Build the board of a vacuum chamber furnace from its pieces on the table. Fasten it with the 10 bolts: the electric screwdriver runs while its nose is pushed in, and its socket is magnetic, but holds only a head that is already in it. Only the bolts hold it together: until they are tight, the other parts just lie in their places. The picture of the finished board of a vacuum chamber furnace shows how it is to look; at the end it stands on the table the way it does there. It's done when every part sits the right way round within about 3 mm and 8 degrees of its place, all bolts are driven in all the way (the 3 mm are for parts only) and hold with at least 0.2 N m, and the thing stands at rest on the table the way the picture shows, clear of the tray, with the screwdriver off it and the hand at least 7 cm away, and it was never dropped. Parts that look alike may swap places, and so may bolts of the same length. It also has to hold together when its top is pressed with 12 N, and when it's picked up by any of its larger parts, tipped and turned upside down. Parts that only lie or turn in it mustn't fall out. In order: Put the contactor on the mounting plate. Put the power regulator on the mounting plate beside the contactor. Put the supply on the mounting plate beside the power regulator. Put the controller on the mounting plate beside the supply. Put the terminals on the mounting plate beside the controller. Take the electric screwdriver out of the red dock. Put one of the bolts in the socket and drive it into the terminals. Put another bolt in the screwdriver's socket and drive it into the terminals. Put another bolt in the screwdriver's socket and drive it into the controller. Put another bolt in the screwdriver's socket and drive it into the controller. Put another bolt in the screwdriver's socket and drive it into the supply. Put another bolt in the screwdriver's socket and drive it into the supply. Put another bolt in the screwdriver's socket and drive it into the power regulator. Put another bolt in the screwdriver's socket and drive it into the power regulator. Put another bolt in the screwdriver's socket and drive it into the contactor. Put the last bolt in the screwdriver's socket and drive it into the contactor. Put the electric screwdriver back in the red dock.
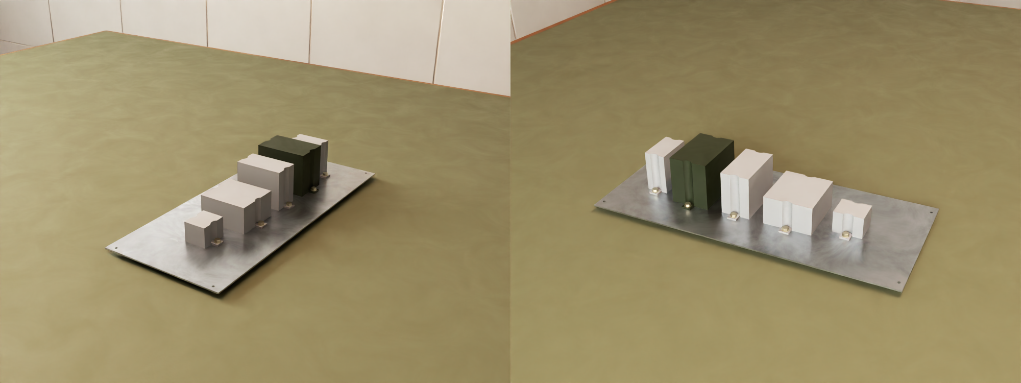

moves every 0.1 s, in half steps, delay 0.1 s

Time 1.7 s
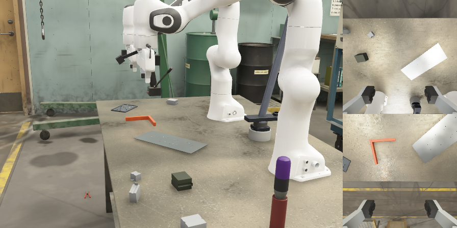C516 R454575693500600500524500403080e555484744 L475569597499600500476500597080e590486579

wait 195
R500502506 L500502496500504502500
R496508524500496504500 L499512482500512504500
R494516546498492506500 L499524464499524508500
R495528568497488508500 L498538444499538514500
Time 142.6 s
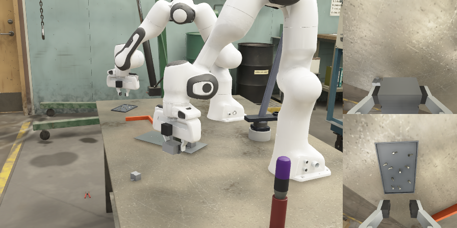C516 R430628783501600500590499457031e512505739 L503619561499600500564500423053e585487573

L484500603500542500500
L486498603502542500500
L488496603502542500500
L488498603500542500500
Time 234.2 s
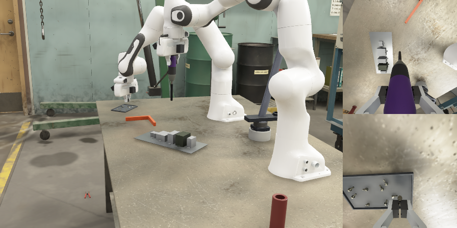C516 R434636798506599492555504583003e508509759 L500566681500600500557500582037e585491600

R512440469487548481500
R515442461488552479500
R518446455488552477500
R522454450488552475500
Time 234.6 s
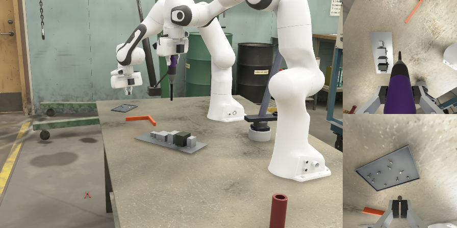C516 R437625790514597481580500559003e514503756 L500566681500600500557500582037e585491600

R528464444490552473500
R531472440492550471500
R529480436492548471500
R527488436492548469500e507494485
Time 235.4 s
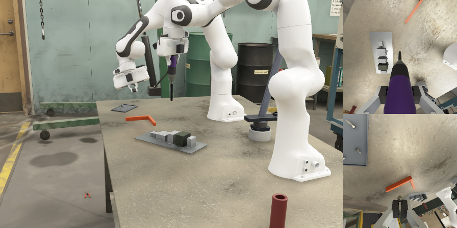C516 R450618761532583453590458487003e519498751 L500566681499600500557500582037e585491600

R531500434497544462500
R531500436497542462500
R531498438499540460500
R535498437499540458500
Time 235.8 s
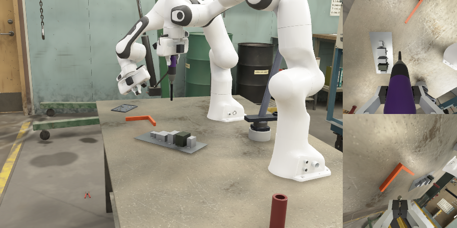C516 R456618749537573443569437464003e520498749 L500566681499600500557500582037e585491600

R537498437499538458500
R539498437499536456500
R539496439502536454500
R539496441502534454500
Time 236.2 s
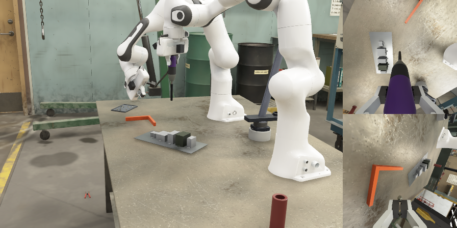C516 R466617734542559431526419447003e521497747 L500566681499600500557500582037e585491600

R537498441502532454500
R539498441502530452500
R539496441504528450500e497502482
R539496441504526450500
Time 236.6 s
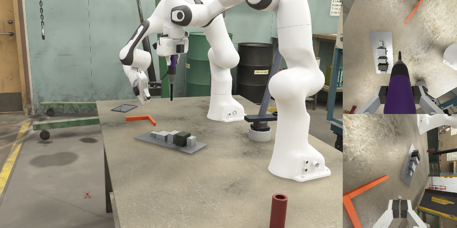C516 R474616720545545423482420443003e521497745 L500566681499600500557500582037e585491600

R539498441502524450500
R539500443502524448500
R541502443504522446500
R541502443504520446500
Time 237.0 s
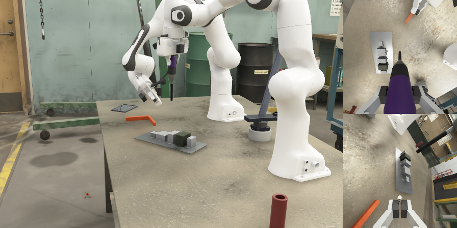C516 R482616708545529416443437448003e519498742 L500566681499600500557500582037e585491600

R541502443504518446500
R539502443504516446500
R541502443502514446500
R540500445502512446500
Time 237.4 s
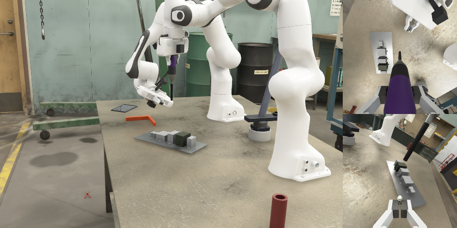C516 R491617695544513411417469455003e517501738 L500566681499600500557500582037e585491600

R540500445502510448500
R536500447502508454500
R530500452501506464500
R521502462502504478500
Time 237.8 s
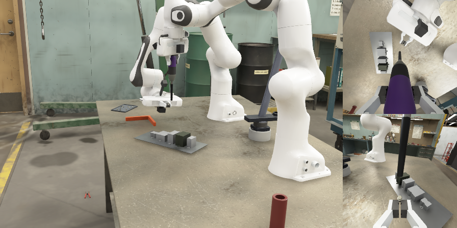C516 R497617685541501409409496459003e515503734 L500566681499600500557500582037e585491600

R514500473501502490500
R509498483
hold
hold
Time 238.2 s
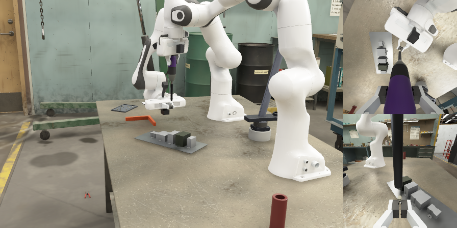C516 R500617681540500409409500460003e515503733 L500566681499600500557500582037e585491600

hold
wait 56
L498502500
L496508500
L494512498
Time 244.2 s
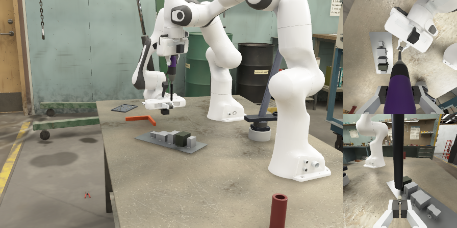C516 R500617681540500409409500460003e516503733 L500567681499600500557500582037e585491600

L492514497
L494512500
L498512500
L500508500
